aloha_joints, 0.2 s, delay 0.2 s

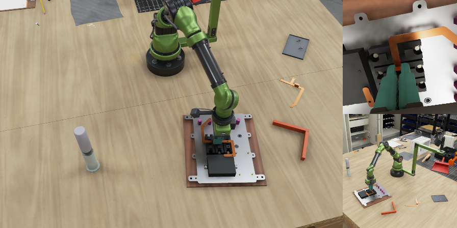R joints 5 40 20 88 -33 64 -75, 475 73 61, 0 0 -100, -97 22 0, 7. Camera 1047 -240 1033, -59 15 -79, 24 97 0
[0.086, 0.699, 0.348, 1.537, -0.577, 1.116, -1.306, 0.07]

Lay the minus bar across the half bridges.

[0.087, 0.707, 0.348, 1.540, -0.574, 1.099, -1.300, 0.00]
